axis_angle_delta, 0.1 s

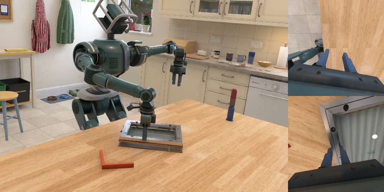R 607 -276 58, 0 -1 -100, -61 79 0, 23. L 340 330 183, 0 0 -100, 97 -23 0, 44. Base. Camera 1401 -1216 614, -63 72 -28, 74 67 7

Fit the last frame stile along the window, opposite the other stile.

right position: 0.1 0.0 0.0; rotation: 0.29 0.37 0.88 0.5; gripper: 0.0
left position: 0.0 0.0 0.0
base: 0.0 0.0 0.0
